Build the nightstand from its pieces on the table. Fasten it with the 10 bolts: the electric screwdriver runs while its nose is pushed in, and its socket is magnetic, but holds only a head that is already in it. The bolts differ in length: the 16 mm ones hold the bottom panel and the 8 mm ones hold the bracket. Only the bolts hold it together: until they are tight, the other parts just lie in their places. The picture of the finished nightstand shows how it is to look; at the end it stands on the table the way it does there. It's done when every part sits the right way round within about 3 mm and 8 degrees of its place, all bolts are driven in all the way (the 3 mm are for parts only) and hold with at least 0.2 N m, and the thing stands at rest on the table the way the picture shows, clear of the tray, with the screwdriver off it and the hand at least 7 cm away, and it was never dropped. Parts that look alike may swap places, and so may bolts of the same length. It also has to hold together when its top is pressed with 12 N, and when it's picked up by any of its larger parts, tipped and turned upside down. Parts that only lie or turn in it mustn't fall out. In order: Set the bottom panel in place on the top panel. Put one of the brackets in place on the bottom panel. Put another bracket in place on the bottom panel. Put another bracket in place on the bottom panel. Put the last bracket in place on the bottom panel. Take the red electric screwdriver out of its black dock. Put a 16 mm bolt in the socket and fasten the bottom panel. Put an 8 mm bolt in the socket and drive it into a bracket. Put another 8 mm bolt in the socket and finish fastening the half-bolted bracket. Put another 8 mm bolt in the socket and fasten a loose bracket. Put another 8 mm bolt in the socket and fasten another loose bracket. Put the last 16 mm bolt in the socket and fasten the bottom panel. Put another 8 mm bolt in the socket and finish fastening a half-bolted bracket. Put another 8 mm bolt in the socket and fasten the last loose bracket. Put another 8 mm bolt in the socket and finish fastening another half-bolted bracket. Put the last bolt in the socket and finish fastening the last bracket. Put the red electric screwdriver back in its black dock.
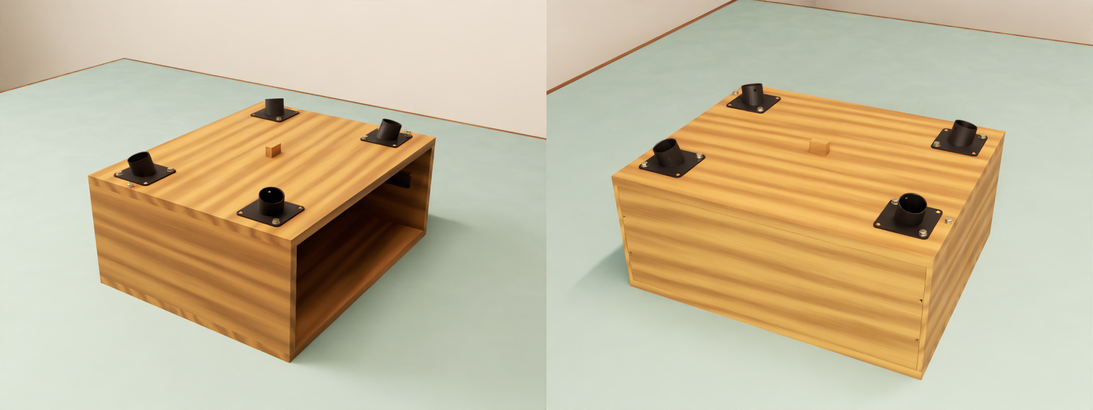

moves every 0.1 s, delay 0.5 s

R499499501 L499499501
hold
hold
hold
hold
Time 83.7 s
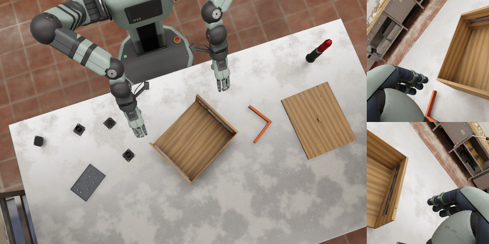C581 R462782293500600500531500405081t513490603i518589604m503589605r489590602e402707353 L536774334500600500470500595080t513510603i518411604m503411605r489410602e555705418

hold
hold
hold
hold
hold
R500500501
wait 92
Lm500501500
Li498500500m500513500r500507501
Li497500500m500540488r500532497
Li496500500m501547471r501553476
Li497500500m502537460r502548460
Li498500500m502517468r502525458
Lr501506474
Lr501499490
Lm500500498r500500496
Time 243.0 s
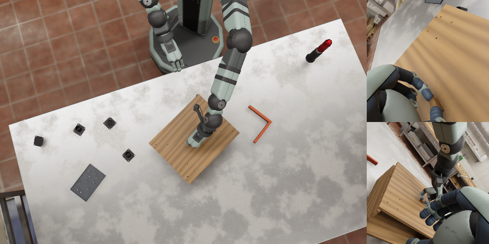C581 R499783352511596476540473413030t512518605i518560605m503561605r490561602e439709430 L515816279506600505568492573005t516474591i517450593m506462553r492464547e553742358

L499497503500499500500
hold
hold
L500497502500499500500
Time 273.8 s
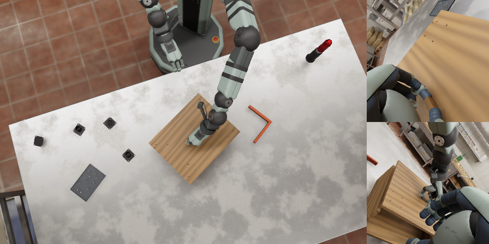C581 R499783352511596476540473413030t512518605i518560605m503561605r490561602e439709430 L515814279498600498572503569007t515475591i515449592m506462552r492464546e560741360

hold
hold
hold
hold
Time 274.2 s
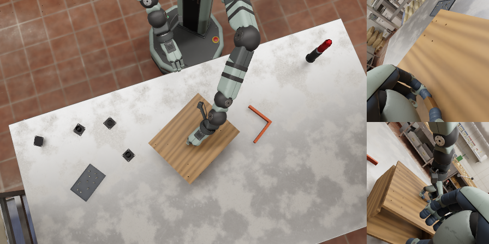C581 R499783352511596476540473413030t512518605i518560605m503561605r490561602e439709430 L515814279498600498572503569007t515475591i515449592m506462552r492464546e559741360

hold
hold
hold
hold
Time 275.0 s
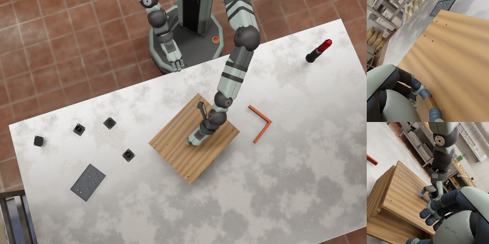C581 R499783352511596476540473413030t512518605i518560605m503561605r490561602e439709430 L515814279498600498572503569007t515475591i515449592m506462552r492464546e559741360

hold
hold
hold
hold
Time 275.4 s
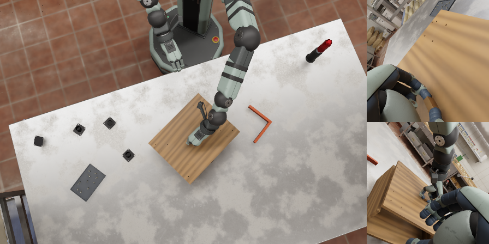C581 R499783352511596476540473413030t512518605i518560605m503561605r490561602e439709430 L515814279498600498572503569007t515475591i515449592m506462552r492464546e559741360

hold
hold
hold
hold
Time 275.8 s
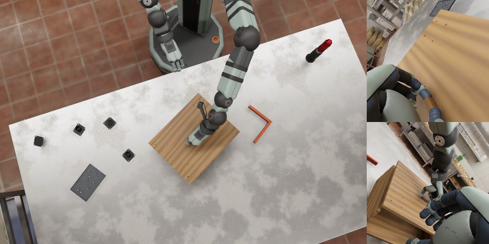C581 R499783352511596476540473413030t512518605i518560605m503561605r490561602e439709430 L515814279498600498572503569007t515475591i515449592m506462552r492464546e559741360

hold
hold
hold
hold
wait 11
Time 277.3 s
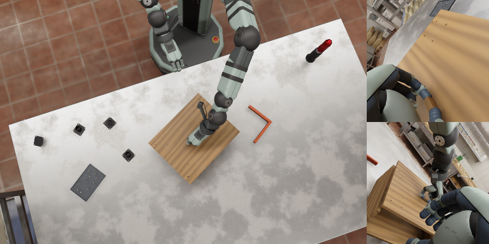C581 R499783352511596476540473413030t512518605i518560605m503561605r490561602e439709430 L515814279498600498572503569007t515475591i515449592m506462552r492464546e559741360

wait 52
L500498502
L500499502
L500501502
L499501502
L499501503
L499500503
L500500502
L500500502
hold
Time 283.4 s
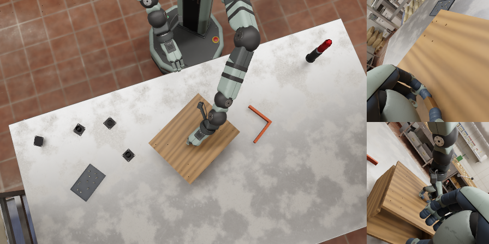C581 R499783352511596476540473413030t512518605i518560605m503561605r490561602e439709430 L515815279498600498572503569007t515475591i515449592m506462552r492464546e559741359

hold
hold
hold
hold
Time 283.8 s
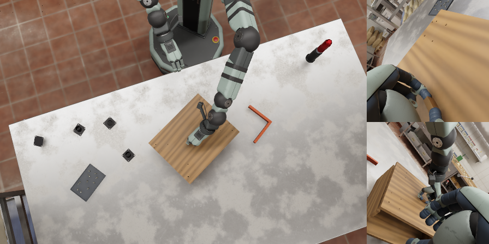C581 R499783352511596476540473413030t512518605i518560605m503561605r490561602e439709430 L515817280498600498572503570007t515475591i515449592m506462552r492464546e559742359

hold
Lt500490495
hold
hold
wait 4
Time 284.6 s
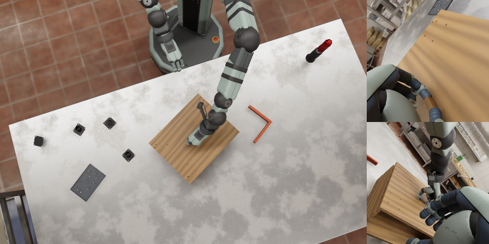C581 R499783352511596476540473413030t512518605i518560605m503561605r490561602e439709430 L515817280498600498572503569007t515475591i515449592m506462552r492464546e559742359

hold
hold
hold
hold
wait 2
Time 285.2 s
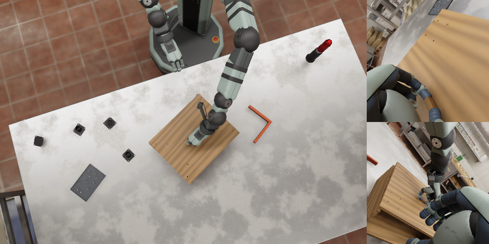C581 R499783352511596476540473413030t512518605i518560605m503561605r490561602e439709430 L515817280498600498572503569007t515475591i515449592m506462552r492464546e559742359

hold
hold
hold
hold
hold
hold
hold
hold
Lt501490495
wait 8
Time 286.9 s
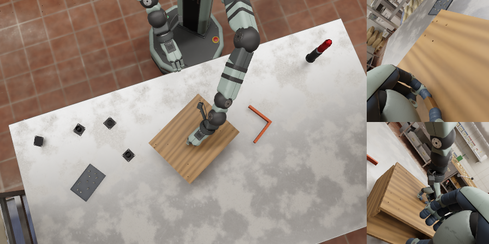C581 R499783352511596476540473413030t512518605i518560605m503561605r490561602e439709430 L515817280498600498572503569007t515475591i515449592m506462552r492464546e559742359

hold
hold
hold
hold
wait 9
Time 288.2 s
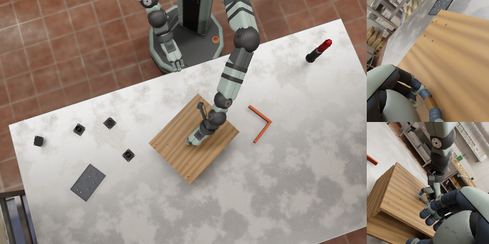C581 R499783352511596476540473413030t512518605i518560605m503561605r490561602e439709430 L515817280498600498572503569007t515475591i515449592m506462552r492464546e559742359

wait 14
Lt500490495
hold
hold
hold
hold
hold
hold
hold
hold
hold
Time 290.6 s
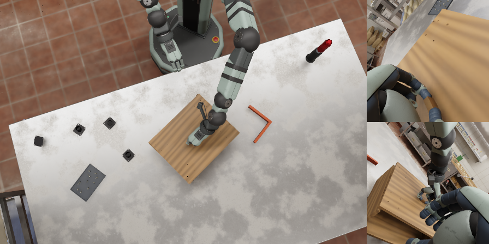C581 R499783352511596476540473413030t512518605i518560605m503561605r490561602e439709430 L515817280498600498572503569007t515475591i515449592m506462552r492464546e559742359

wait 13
Lt501490495
hold
hold
hold
hold
hold
hold
hold
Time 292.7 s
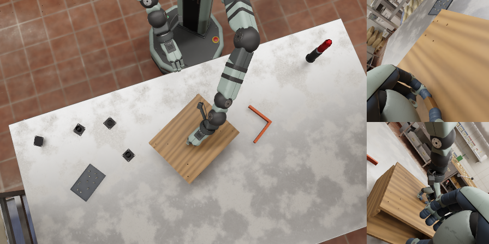C581 R499783352511596476540473413030t512518605i518560605m503561605r490561602e439709430 L515817280498600498572503569007t515475591i515449592m506462552r492464546e559742359

hold
hold
hold
hold
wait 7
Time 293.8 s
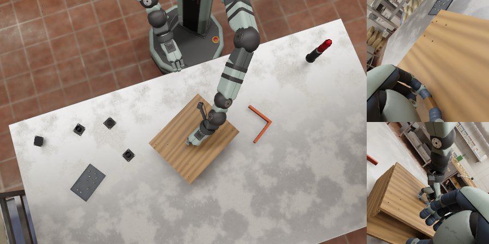C581 R499783352511596476540473413030t512518605i518560605m503561605r490561602e439709430 L515817280498600498572503569007t515475591i515449592m506462552r492464546e559742359

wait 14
Lt500490495
hold
hold
hold
hold
hold
hold
hold
hold
hold
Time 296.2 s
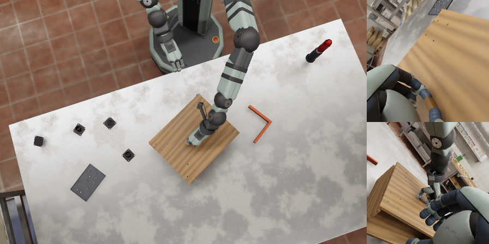C581 R499783352511596476540473413030t512518605i518560605m503561605r490561602e439709430 L515817280498600498572503569007t515475591i515449592m506462552r492464546e559742359

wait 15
Lt501490495
hold
hold
hold
hold
hold
hold
hold
hold
hold
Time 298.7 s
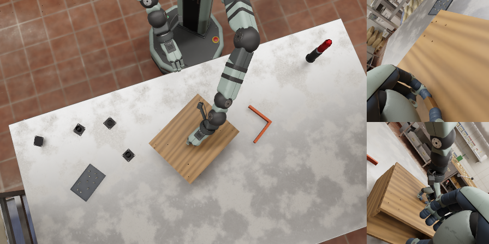C581 R499783352511596476540473413030t512518605i518560605m503561605r490561602e439709430 L515817280498600498572503569007t515475591i515449592m506462552r492464546e559742359

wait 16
Lt500490495
hold
hold
hold
hold
hold
hold
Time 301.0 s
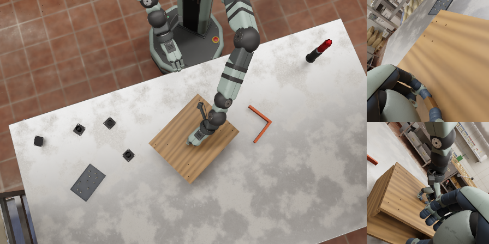C581 R499783352511596476540473413030t512518605i518560605m503561605r490561602e439709430 L515817280498600498572503569007t515475591i515449592m506462552r492464546e559742359

hold
hold
hold
hold
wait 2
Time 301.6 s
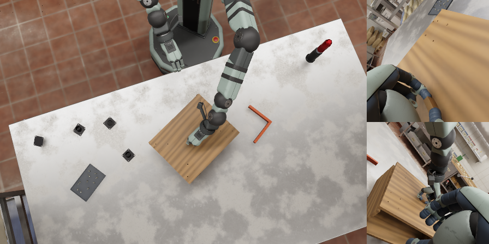C581 R499783352511596476540473413030t512518605i518560605m503561605r490561602e439709430 L515817280498600498572503569007t515475591i515449592m506462552r492464546e559742359

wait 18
Lt501490495
hold
hold
hold
hold
hold
hold
hold
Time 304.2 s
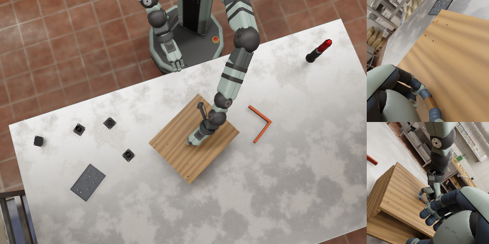C581 R499783352511596476540473413030t512518605i518560605m503561605r490561602e439709430 L515817280498600498572503569007t515475591i515449592m506462552r492464546e559742359

hold
hold
hold
hold
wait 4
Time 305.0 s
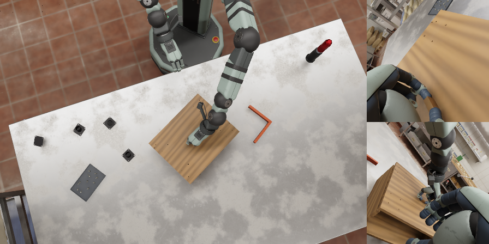C581 R499783352511596476540473413030t512518605i518560605m503561605r490561602e439709430 L515817280498600498572503569007t515475591i515449592m506462552r492464546e559742359

hold
hold
hold
hold
Lt500490495
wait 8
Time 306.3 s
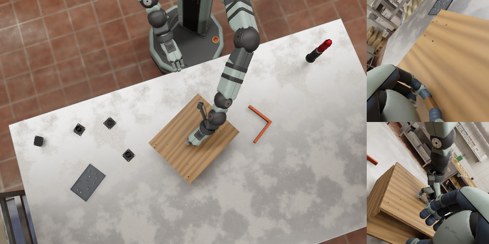C581 R499783352511596476540473413030t512518605i518560605m503561605r490561602e439709430 L515817280498600498572503569007t515475591i515449592m506462552r492464546e559742359

hold
hold
hold
hold
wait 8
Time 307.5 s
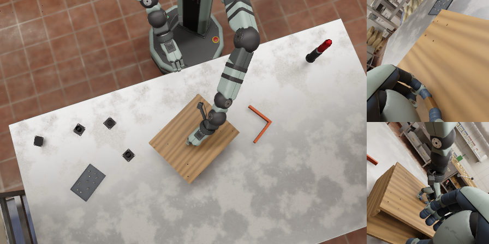C581 R499783352511596476540473413030t512518605i518560605m503561605r490561602e439709430 L515817280498600498572503569007t515475591i515449592m506462552r492464546e559742359

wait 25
Lt501490495
hold
hold
hold
hold
hold
hold
hold
hold
hold
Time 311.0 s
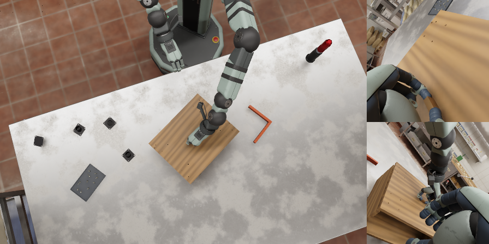C581 R499783352511596476540473413030t512518605i518560605m503561605r490561602e439709430 L515817280498600498572503569007t515475591i515449592m506462552r492464546e559742359

hold
hold
hold
hold
hold
hold
Lt500490495
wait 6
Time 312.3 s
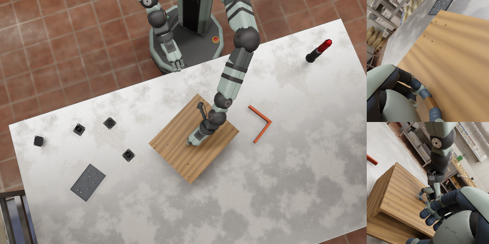C581 R499783352511596476540473413030t512518605i518560605m503561605r490561602e439709430 L515817280498600498572503569007t515475591i515449592m506462552r492464546e559742359

hold
hold
hold
hold
hold
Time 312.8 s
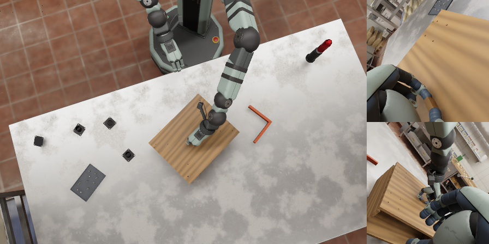C581 R499783352511596476540473413030t512518605i518560605m503561605r490561602e439709430 L515817280498600498572503569007t515475591i515449592m506462552r492464546e559742359

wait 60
L499498502500499500500
hold
L500498501
L500499501
L500500502
L499501502
L500501502
L500501502
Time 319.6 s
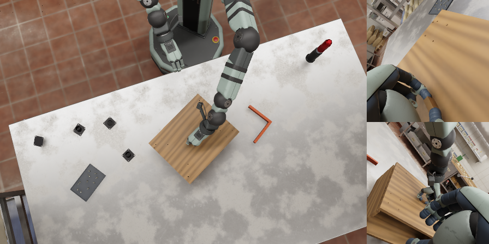C581 R499783352511596476540473413030t512518605i518560605m503561605r490561602e439709430 L515817280498600498571503570007t515475591i515449592m506462552r492464546e559742359

L500502502
L500501502
L500502502500499499500
hold
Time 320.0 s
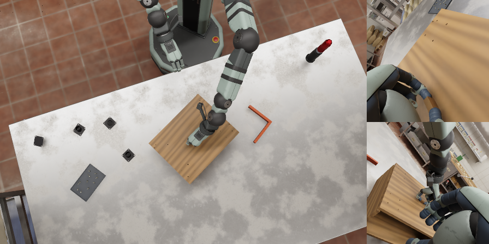C581 R499783352511596476540473413030t512518605i518560605m503561605r490561602e439709430 L515819279498600498571503570007t515475591i515449592m506462552r492464546e559743359

hold
L500502502500500500500
hold
hold
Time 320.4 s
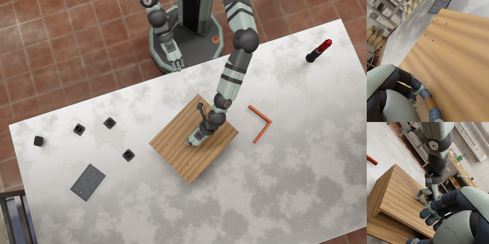C581 R499783352511596476540473413030t512518605i518560605m503561605r490561602e439709430 L515819279498600498571503570007t515475591i515449592m506462552r492464546e559744359

hold
Lt501490496
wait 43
L500501503
hold
L499501503
hold
L498500504
hold
hold
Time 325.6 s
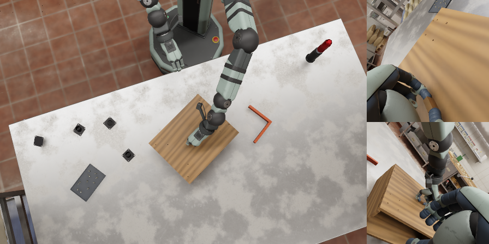C581 R499783352511596476540473413030t512518605i518560605m503561605r490561602e439710430 L515819279498600497571503571007t515475590i515449592m506462552r492464546e559744359

Lt502490495
hold
hold
hold
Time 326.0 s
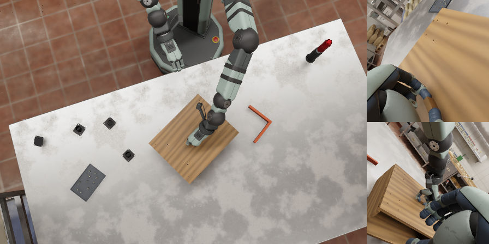C581 R499783352511596476540473413030t512518605i518560605m503561605r490561602e439709430 L515819279498600497571503571007t515475590i515449592m506462552r492464546e559743359

hold
hold
hold
hold
hold
hold
hold
hold
hold
hold
hold
hold
hold
hold
hold
hold
hold
hold
Lt502490496
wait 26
L500499502
hold
L501500502
hold
L502500502
hold
hold
hold
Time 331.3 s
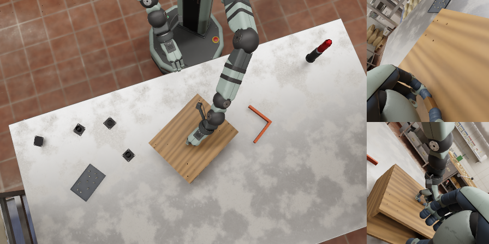C581 R499783352511596476540473413030t512518605i518560605m503561605r490561602e439709430 L514820280498600498571503571007t515475591i515449592m506462552r492464546e559743359

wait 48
Lt501490496
hold
hold
Li502511494
hold
hold
hold
hold
hold
hold
hold
hold
hold
hold
hold
hold
L502499501
hold
Lt500489495i502511494
hold
L502498501
hold
hold
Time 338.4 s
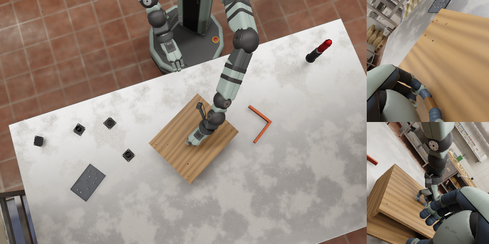C581 R499783352511596476540473413030t512518605i518560605m503561605r490561602e439709430 L515820280498600498571503570006t515475590i515449592m506462552r492464546e559743359

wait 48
L501500500t501492496i502509495
Lt500497499i500503499
Lt500501500i500499500
hold
L501499501t500502500i500499500
Li500498500
Lt499504500i499496500
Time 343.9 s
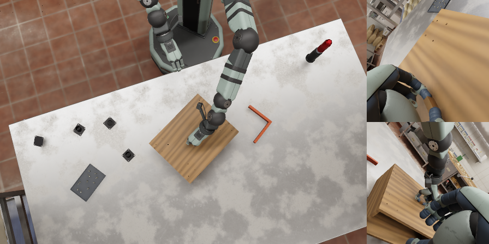C581 R499783352511596476540473413030t512518605i518560605m503561605r490561602e439709430 L515820280498600498571503571006t515474591i515449592m506462552r492464546e559744359

Lt499506501i499493500m500501503r500501503
Lt499504500m500502506r500501504
Lm500501507r500501504
Lm500501506r500501505
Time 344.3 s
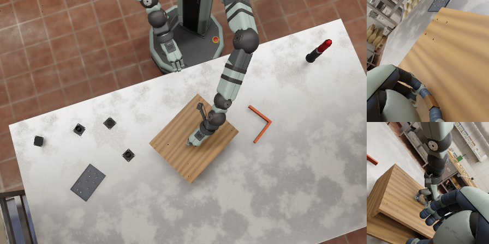C581 R499783352511596476541473413030t512518605i518560605m503561605r490561602e439710430 L515820279499600498571502571008t515476591i515448592m506462552r492464546e559744359

Lm500500504r500501504
Lm500500503r500501504
hold
hold
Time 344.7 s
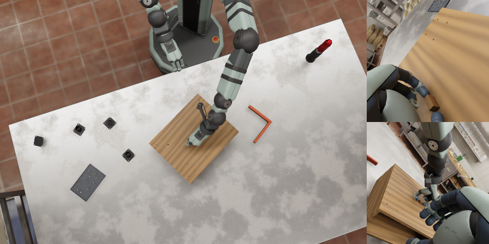C581 R499783352511596476540473413030t512518605i518560605m503561605r490561602e439709430 L515820280499600498571503571015t514481591i514442592m506464556r492465549e559744359

Lr500500501
hold
hold
hold
hold
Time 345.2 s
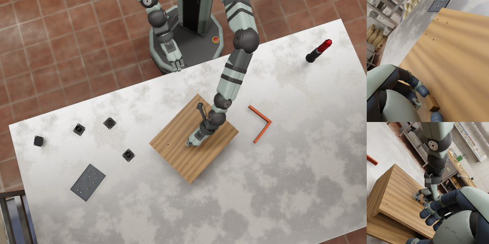C581 R499783352511596476540473413030t512518605i518560605m503561605r490561602e439709430 L515820280499600498571503571015t514480591i514441592m506464562r492466555e559744359

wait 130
Rt500498500i500503501m500501500
Rt500491501i501511502m500506501r500493497
Rt500481501i502520501m501516501r501478484
Rt500475499i502521499m501524500r502473466
Rt501479498i502518497m502523499r502481460
Rr501493470
Rr500500488
Rr500500495
Rt500499500r500500497
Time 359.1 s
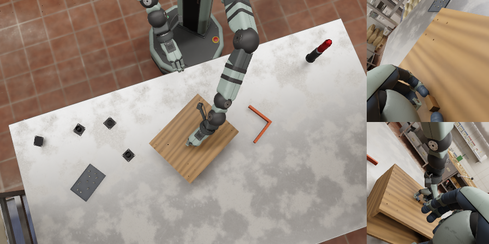C581 R499783352511596476540473413054t512506606i519575607m504570607r490546594e439709430 L515820280499600498571503571015t514480591i514441592m506464562r492466555e559744359

hold
hold
hold
hold
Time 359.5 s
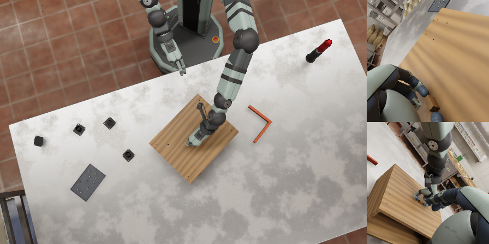C581 R499783352511596476540473413081t513490603i520588604m505589605r491533558e439709430 L515820280499600498571503571015t514480591i514441592m506464562r492466555e559744359

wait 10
R498500502
R494501502500501500500 L499497502
R487504503501502499500t500502501i500498501m500498500 L499494502
R475509503502504498500 L499488502
R465513504503506497500t500503501i500496501 L499483502
R457516505503508497500t500503501m500496500 L498477505
